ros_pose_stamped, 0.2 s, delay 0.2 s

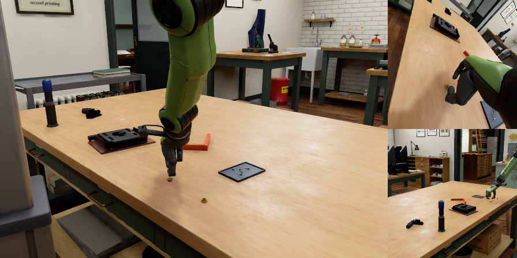R 223 -443 26, 4 -4 -100, 95 -30 5, 13, tips 18 28 107, 18 66 108, 6 44 74, -10 40 66. Base. Camera -517 -125 389, 85 -45 -29, -47 -88 -1
pose: {position: {x: 0.2228, y: -0.4432, z: 0.0263}, orientation: {x: 0.807, y: 0.590, z: 0.005, w: 0.026}}
gripper: {position: 0.0126}
thumb: {thumb_x: 0.0176, thumb_y: 0.0275, thumb_z: 0.1067}
index: {index_x: 0.0178, index_y: 0.0662, index_z: 0.1082}
middle: {middle_x: 0.0065, middle_y: 0.0439, middle_z: 0.0744}
ring: {ring_x: -0.0098, ring_y: 0.0403, ring_z: 0.0662}
base: {forward: 0.0000, left: 0.0000, turn_left: 0.000}

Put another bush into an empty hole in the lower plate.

pose: {position: {x: 0.2173, y: -0.4516, z: 0.0137}, orientation: {x: 0.848, y: 0.530, z: 0.001, w: 0.001}}
gripper: {position: 0.0127}
thumb: {thumb_x: 0.0176, thumb_y: 0.0274, thumb_z: 0.1067}
middle: {middle_x: 0.0064, middle_y: 0.0439, middle_z: 0.0745}
ring: {ring_x: -0.0098, ring_y: 0.0403, ring_z: 0.0663}
